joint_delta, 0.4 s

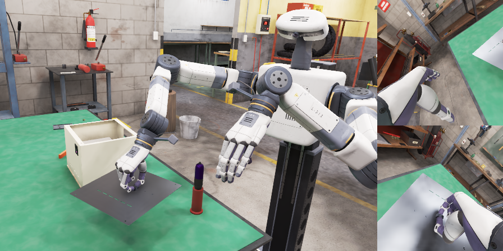R joints 102 37 -123 86 65 -39 65, 684 -199 151, 3 4 -100, 100 6 3, 0, tips 17 35 107, 19 53 109, 7 45 62, -10 43 56, -22 41 51. L joints 74 26 -50 99 45 -103 50, 614 117 331, 0 0 -100, -100 0 0, 96, tips 15 12 123, 21 -106 124, 4 -106 125, -13 -107 122, -28 -104 102. Torso joints 682. Base. Camera 1187 469 655, -71 -63 -32, -68 73 5

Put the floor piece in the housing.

R586517526519612434412501t503522484i505478480m500500500r500500500l500500500 L496502499503498503501500 T505 B500500500
